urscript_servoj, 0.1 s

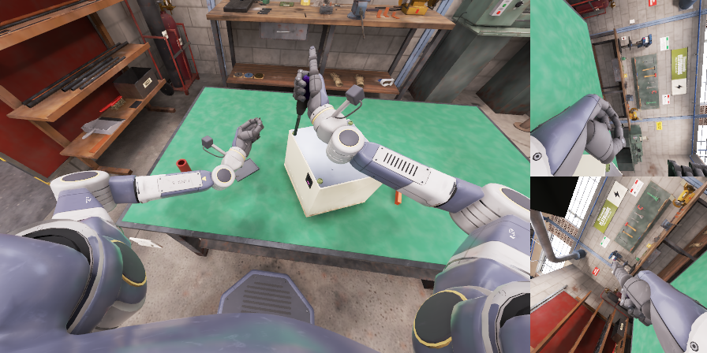R joints 39 74 -89 103 148 32 10, 586 17 1159, 35 92 16, 92 -37 14, 0, tips 65 95 80, 22 35 63, 6 31 58, -11 28 52, -28 41 70. L joints 49 66 -113 99 -57 -47 -119, 594 80 1010, 55 -74 39, -83 -45 32, 0, tips 18 -41 106, 19 -53 107, 7 -44 69, -10 -41 62, -21 -40 56. Torso joints 530. Base. Camera 106 9 1381, 57 7 -82, 13 -99 0
servoj([0.6754, 1.2856, -1.5452, 1.7919, 2.5894, 0.5506, 0.1771]) # right
rq_move(255) # right
set_thumb([0.065, 0.095, 0.080]) # right
set_index([0.022, 0.035, 0.063]) # right
set_middle([0.006, 0.031, 0.058]) # right
set_ring([-0.011, 0.028, 0.052]) # right
set_little([-0.028, 0.041, 0.070]) # right
servoj([0.8546, 1.1455, -1.9793, 1.7203, -0.9874, -0.8161, -2.0790]) # left
rq_move(255) # left
set_thumb([0.018, -0.041, 0.106]) # left
set_index([0.019, -0.053, 0.107]) # left
set_middle([0.007, -0.044, 0.069]) # left
set_ring([-0.010, -0.041, 0.062]) # left
set_little([-0.021, -0.040, 0.056]) # left
set_torso([0.530])
set_base([0.000, 0.000, 0.0000])

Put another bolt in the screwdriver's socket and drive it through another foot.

servoj([0.6762, 1.2924, -1.5473, 1.7933, 2.5973, 0.5517, 0.1742]) # right
set_thumb([0.065, 0.096, 0.079]) # right
set_index([0.022, 0.036, 0.061]) # right
set_middle([0.006, 0.033, 0.058]) # right
set_ring([-0.011, 0.029, 0.051]) # right
set_little([-0.028, 0.041, 0.068]) # right
servoj([0.8206, 1.1542, -2.0379, 1.7082, -1.0560, -0.8285, -2.1449]) # left
set_thumb([0.018, -0.042, 0.105]) # left
set_index([0.019, -0.052, 0.106]) # left
set_middle([0.007, -0.044, 0.070]) # left
set_ring([-0.010, -0.041, 0.061]) # left
set_base([0.000, 0.000, -0.0001])
